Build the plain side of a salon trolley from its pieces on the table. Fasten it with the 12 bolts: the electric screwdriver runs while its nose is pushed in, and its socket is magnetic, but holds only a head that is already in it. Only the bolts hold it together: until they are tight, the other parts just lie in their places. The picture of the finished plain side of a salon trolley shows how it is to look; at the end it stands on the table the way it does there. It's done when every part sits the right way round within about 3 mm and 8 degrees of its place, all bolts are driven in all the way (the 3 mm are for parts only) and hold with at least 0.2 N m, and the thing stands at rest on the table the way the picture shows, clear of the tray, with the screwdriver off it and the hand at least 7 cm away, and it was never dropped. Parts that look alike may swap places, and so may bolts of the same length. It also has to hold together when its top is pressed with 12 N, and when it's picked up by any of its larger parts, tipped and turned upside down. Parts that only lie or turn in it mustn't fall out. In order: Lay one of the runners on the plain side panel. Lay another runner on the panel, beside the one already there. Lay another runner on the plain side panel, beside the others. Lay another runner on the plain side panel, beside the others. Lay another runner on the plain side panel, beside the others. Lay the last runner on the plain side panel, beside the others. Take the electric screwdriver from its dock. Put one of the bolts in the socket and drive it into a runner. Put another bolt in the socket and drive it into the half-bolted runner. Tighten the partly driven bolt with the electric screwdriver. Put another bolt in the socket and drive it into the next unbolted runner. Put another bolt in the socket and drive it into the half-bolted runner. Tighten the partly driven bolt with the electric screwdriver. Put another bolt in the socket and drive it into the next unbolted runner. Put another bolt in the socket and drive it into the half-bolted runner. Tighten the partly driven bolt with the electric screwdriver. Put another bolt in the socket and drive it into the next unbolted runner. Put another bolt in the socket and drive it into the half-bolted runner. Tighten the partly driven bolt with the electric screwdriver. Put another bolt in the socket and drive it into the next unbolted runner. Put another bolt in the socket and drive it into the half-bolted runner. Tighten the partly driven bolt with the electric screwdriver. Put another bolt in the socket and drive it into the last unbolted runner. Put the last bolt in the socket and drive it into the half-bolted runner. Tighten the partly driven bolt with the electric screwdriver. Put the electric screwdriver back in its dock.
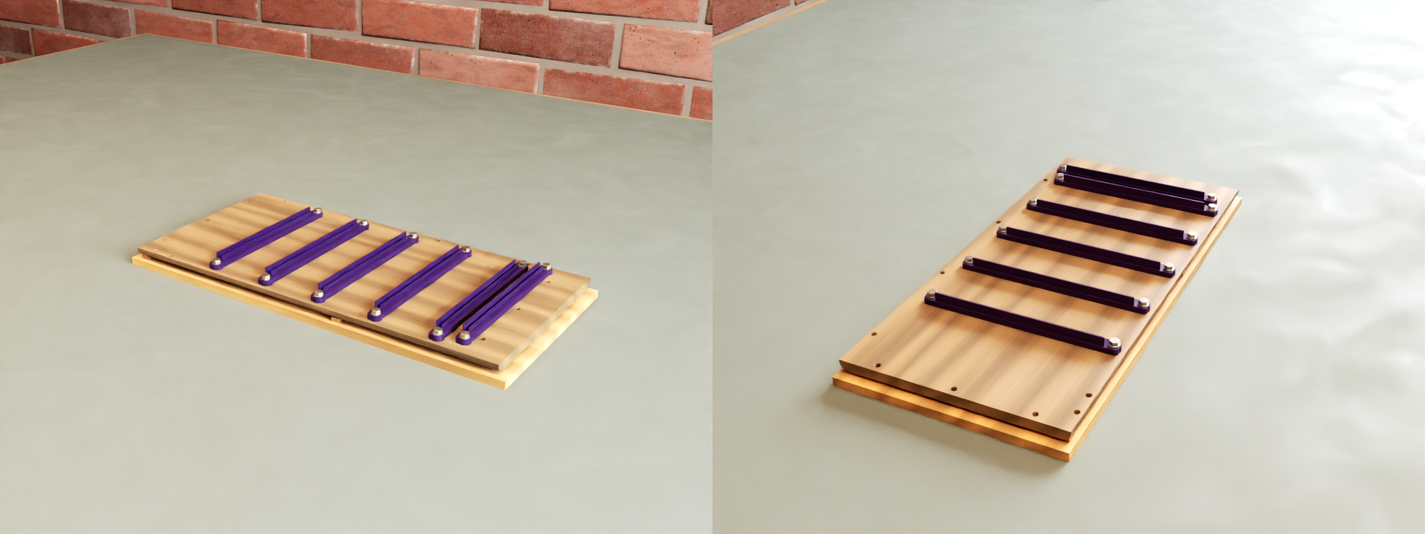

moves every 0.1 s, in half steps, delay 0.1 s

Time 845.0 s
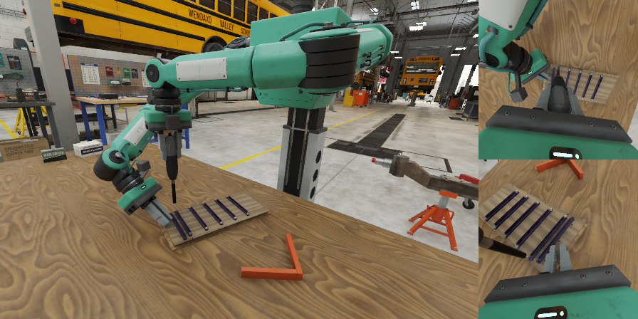C520 R453595378569570485479500402007e427521472 L453553393500600500583500555030e538490355

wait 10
L504500503
L504504503
L504506503
L501506502
